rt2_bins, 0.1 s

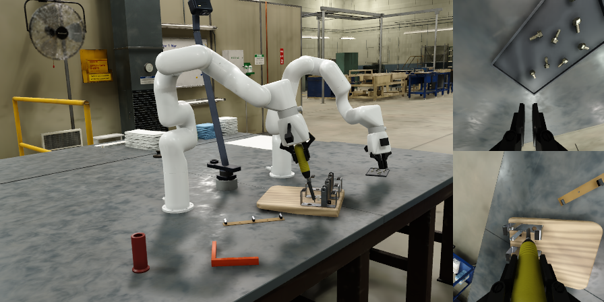R 460 -56 219, 25 12 -96, -87 -41 -28, 33. L 458 598 66, 26 -7 -96, 44 90 5, 11. Camera 1361 -1286 538, -71 68 -19, 69 72 -4

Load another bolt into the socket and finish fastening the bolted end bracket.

0 128 128 128 128 128 128 255 127 133 127 126 128 148 223
